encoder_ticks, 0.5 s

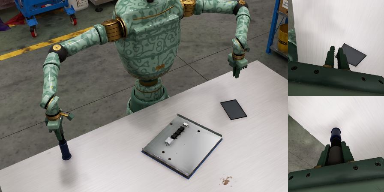R joints 115 89 -125 66 -109 89 -110, 342 -691 161, 1 2 -100, 86 -51 0, 29. L joints 84 65 -92 111 -129 94 -72, 435 326 142, 1 0 -100, 100 -2 1, 10. Torso joints 329. Base. Camera 1606 -897 1380, -68 36 -64, 51 86 -5
3361,3061,631,2798,813,3065,793,29,3008,2786,997,3308,581,3118,1226,10,329,0,0,2048

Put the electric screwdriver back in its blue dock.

3344,3053,622,2793,832,3042,804,0,3008,2785,996,3307,581,3119,1226,10,329,0,0,2048
